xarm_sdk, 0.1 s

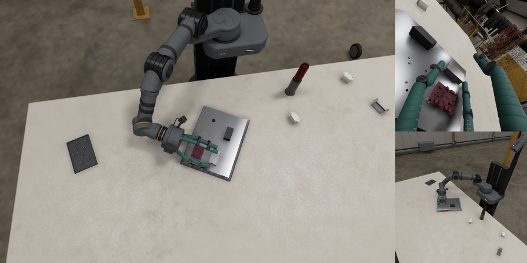R 634 -153 57, 48 86 -17, 8 15 98, 85. Base. Camera 934 -238 1002, -40 4 -92, 14 99 -2
arm.set_servo_cartesian([634.0, -152.8, 57.1, 99.9, 0.3, 150.9])
arm.set_gripper_position(565)
base.move(0.0, 0.0, 0.0)

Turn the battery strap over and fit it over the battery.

arm.set_servo_cartesian([634.0, -152.8, 73.1, 100.1, 0.3, 151.0])
base.move(0.0, 0.3, 0.0)
